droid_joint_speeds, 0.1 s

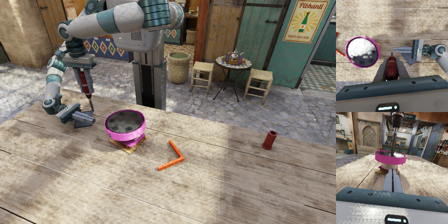R joints 31 36 -57 82 -40 52 -103, 541 -36 84, -1 100 -10, 100 0 -1, 3. L joints 102 14 -104 105 -82 76 97, 532 -20 263, -1 0 -100, 15 -99 0, 30. Torso joints 764. Base. Camera 1125 577 698, -76 -26 -59, -33 94 2

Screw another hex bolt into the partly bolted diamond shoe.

[0.01, 0.02, 0.00, 0.05, 0.00, -0.02, 0.03, 0.96, -0.01, -0.01, -0.14, 0.10, -0.15, -0.18, 0.16, 0.85, -0.015, 0.000, 0.000, 0.00]
